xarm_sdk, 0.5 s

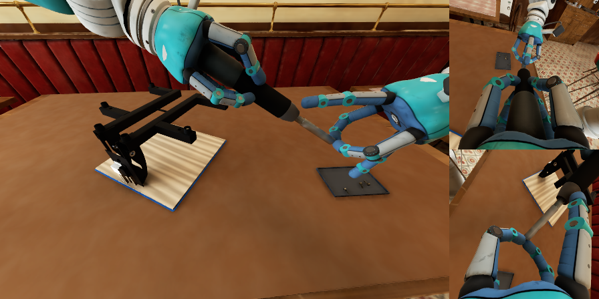R 375 -112 958, 0 71 -71, 100 0 -1, 0, tips 0 -7 110, 86 0 116, 0 6 110, -86 0 117. L 374 27 1039, 0 -89 -45, -46 -40 79, 22, tips 0 17 122, 17 0 123, 0 -18 122, -18 0 123. Base. Head 12 42. Camera 158 17 1113, 73 16 -67, 21 -98 0
right.set_servo_cartesian([374.7, -112.1, 958.3, -179.4, -45.0, 89.5])
right.set_gripper_position(0)
right.move_thumb(0.0, -6.7, 110.0)
right.move_index(86.3, 0.0, 116.4)
right.move_middle(0.0, 6.4, 110.2)
right.move_ring(-85.6, 0.0, 116.7)
left.set_servo_cartesian([374.4, 26.6, 1038.7, 119.6, -24.0, -13.1])
left.set_gripper_position(148)
left.move_thumb(0.0, 17.0, 122.4)
left.move_index(17.2, 0.0, 123.0)
left.move_middle(0.0, -18.4, 122.0)
left.move_ring(-17.8, 0.0, 123.0)
base.move(0.0, 0.0, 0.0)
head.move(12.1, 42.0)

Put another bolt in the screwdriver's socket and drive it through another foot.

right.set_servo_cartesian([374.5, -110.4, 959.2, -179.5, -45.1, 89.6])
right.set_gripper_position(135)
right.move_thumb(0.0, -14.4, 111.8)
right.move_index(94.7, 0.0, 110.1)
right.move_middle(0.0, 18.7, 111.9)
right.move_ring(-94.5, 0.0, 110.2)
left.set_servo_cartesian([374.0, 25.2, 1039.0, 119.5, -24.1, -13.1])
left.set_gripper_position(47)
left.move_thumb(0.0, -13.0, 99.6)
left.move_index(-23.8, 2.0, 87.0)
left.move_middle(-2.0, 20.6, 91.0)
left.move_ring(24.2, 2.0, 85.0)
head.move(12.2, 41.9)
